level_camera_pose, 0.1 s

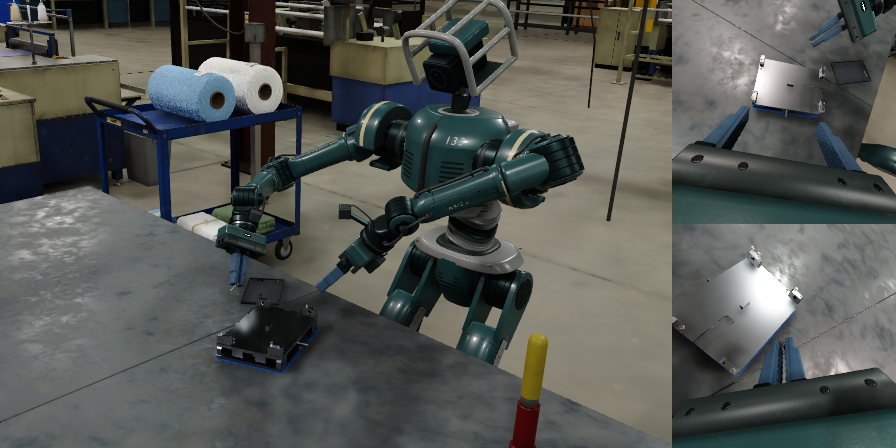R -205 696 1505, -3 72 -69, -79 -44 -43, 6. L 14 608 1349, -61 74 27, 40 0 92, 90. Base. Camera 816, 1 34 94, 100 -3 0
R449674626497572431421456457006 L504652587439574527540500592090 B500500500

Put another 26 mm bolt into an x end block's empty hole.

R447673614501560420410465472000
